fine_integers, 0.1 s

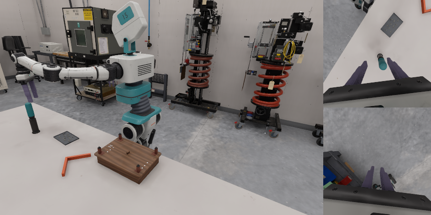R 560 -258 127, -1 0 -100, -71 -70 1, 23. L 458 536 246, -6 -3 -100, -70 71 2, 76. Base. Camera -819 1043 687, 46 -79 -40, -86 -51 4
56024,-25792,12692,28937,-12166,-115,2287,45822,53560,24636,11680,-28418,115,7562,0,0,0

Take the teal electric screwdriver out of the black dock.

56014,-25792,12678,28933,-12163,-115,2287,46337,56168,25103,12374,-28725,58,7562,-1,-12,-2
